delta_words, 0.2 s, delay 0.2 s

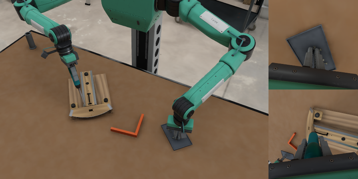R -284 825 860, 18 94 -28, -50 34 80, 34. L 199 1017 657, 0 100 0, -97 0 22, 6. Base. Camera 1034, 0 73 69, 100 0 0

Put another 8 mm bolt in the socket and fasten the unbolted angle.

R up 1 tipaway 0 close 33 L left 1 down 3 away 1 open 2 B500500500
